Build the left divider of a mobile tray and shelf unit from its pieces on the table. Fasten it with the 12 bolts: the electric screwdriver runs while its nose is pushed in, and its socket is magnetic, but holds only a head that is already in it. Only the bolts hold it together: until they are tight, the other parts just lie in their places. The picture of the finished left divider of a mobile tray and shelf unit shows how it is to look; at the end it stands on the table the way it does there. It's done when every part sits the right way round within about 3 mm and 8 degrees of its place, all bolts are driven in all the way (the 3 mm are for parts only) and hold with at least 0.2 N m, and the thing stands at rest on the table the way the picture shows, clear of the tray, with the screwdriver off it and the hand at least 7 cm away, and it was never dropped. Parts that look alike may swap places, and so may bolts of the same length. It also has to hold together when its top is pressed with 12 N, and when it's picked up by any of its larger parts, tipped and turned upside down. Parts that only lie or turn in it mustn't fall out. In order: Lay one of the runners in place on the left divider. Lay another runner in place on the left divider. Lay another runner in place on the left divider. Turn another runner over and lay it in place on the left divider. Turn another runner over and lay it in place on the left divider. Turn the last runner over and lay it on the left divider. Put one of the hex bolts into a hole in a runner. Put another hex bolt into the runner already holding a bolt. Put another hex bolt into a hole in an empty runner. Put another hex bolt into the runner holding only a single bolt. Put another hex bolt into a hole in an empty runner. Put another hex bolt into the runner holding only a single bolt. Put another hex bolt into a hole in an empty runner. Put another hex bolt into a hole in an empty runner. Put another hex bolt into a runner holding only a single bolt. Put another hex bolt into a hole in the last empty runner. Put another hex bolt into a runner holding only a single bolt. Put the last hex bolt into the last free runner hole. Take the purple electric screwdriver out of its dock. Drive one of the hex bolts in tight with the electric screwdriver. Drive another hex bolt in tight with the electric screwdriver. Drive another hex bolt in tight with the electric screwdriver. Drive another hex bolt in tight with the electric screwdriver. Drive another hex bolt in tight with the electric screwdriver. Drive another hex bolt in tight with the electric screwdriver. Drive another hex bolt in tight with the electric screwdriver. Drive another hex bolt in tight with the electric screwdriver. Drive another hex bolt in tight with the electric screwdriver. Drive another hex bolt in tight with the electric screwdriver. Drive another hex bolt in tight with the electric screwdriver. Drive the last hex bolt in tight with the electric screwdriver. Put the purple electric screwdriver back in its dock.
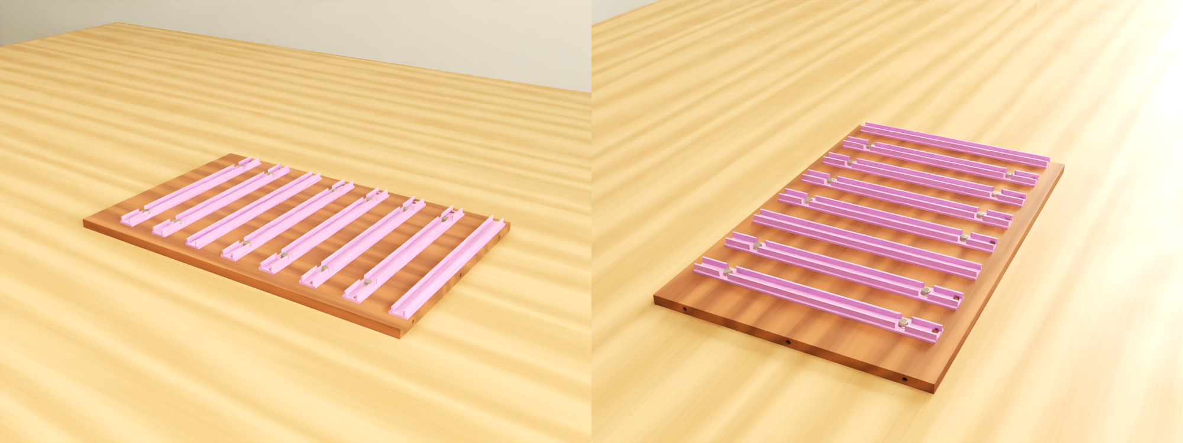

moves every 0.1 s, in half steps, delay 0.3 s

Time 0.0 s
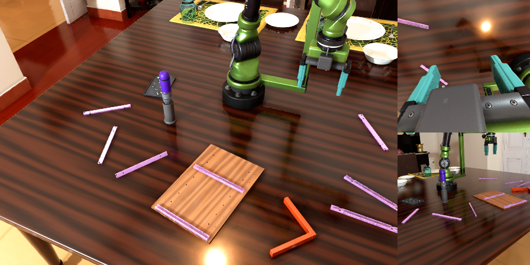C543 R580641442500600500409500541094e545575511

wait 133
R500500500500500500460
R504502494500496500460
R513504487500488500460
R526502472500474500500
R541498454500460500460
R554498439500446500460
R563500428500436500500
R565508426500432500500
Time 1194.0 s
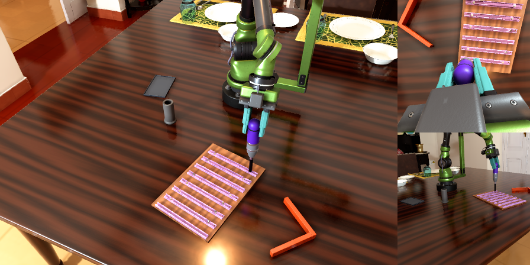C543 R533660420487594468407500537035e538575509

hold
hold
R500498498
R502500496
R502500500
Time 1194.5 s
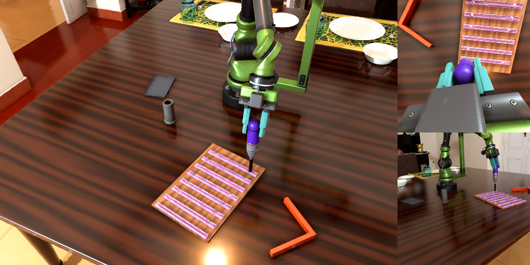C543 R533660420487594468407500537035e538575509

R502500504
R498500504
R496500502
R496500498
R500500496
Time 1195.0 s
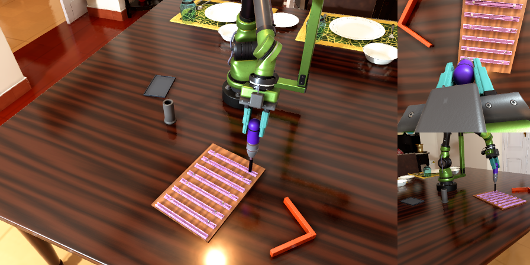C543 R533660420487594468407499536035e538575509

hold
R502502500
R502502502
R502504502
R500506500
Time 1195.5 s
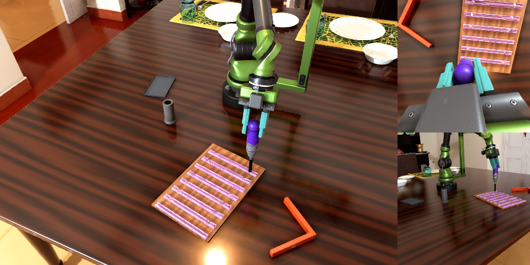C543 R533660419487594469407500537035e538575509

R500508500
R500510500
R500510502
R498510502
R498508504
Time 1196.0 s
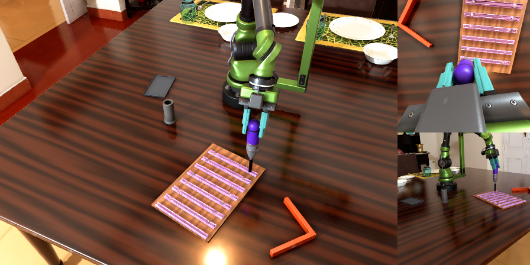C543 R533661420487594468407500536035e538575509

R498508500
R498508496
R500508496
R504508498
R504510502
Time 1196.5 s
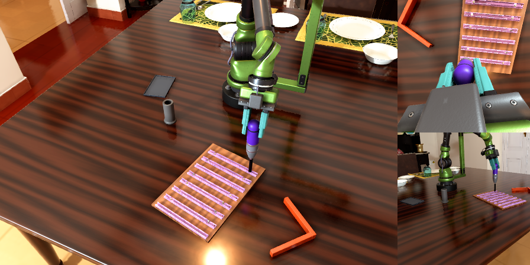C543 R533661420487594468407500536035e538575509

R502510506
R498508504
R494508500
R496510498
hold
